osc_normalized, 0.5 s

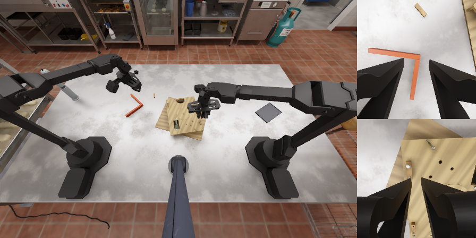R 237 -116 866, 1 3 -100, -18 98 3, 12. L 397 241 904, 14 -11 -99, -64 -77 -1, 30. Head 0 60. Camera -93 0 1412, 50 0 -87, 0 -100 0

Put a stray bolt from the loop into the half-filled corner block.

[-0.151, 0.059, -0.024, -0.026, -0.001, 0.543, 0.64, 0.000, 0.000, 0.000, 0.000, 0.000, 0.000, 0.09, 0.000, 0.000]
